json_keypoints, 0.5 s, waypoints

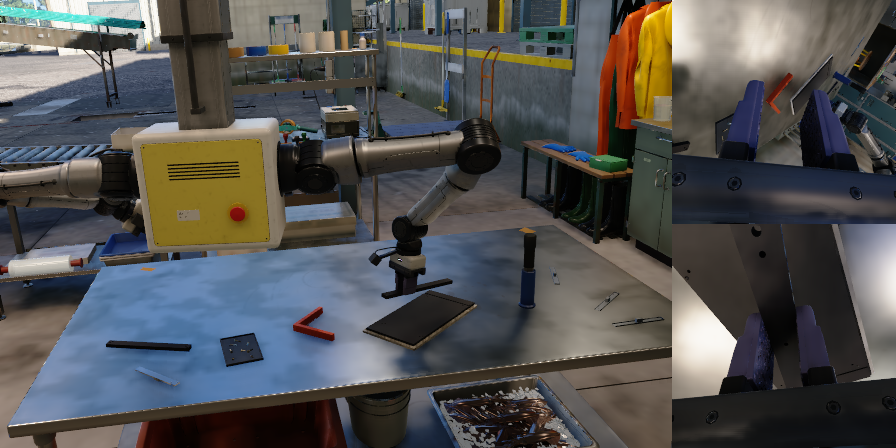R 179 -453 113, -3 8 -100, 83 56 2, 21. L 372 263 249, 26 -72 -64, 24 -59 77, 31. Base. Camera -1415 -322 819, 95 3 -31, 2 -100 -5
{"right": {"points": [183.0, -463.2, 232.0, 161.8, -464.6, 112.2, 196.0, -441.5, 112.9]}, "left": {"points": [340.7, 350.1, 325.4, 378.3, 248.1, 268.4, 365.8, 278.5, 229.0]}, "base": [0.0, 0.0, 0.000]}

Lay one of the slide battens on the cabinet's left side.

{"right": {"points": [134.9, -522.4, 198.4, 128.1, -530.3, 78.5, 141.3, -515.3, 78.4]}, "left": {"points": [340.8, 349.9, 325.4, 378.5, 248.0, 268.4, 366.0, 278.4, 228.9]}}
